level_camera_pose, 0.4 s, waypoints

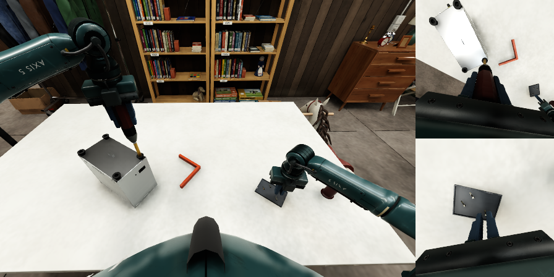R 280 582 318, 0 100 0, 98 0 -20, 9. L -237 281 371, -1 100 0, 94 1 34, 34. Base. Camera 630, 0 68 73, 100 0 0
R570645329500600500598500480009 L441570343499600500594501534034 B500500500

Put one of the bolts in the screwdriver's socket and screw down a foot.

R570645330500600500598500480010 L441572343499600500594501534000
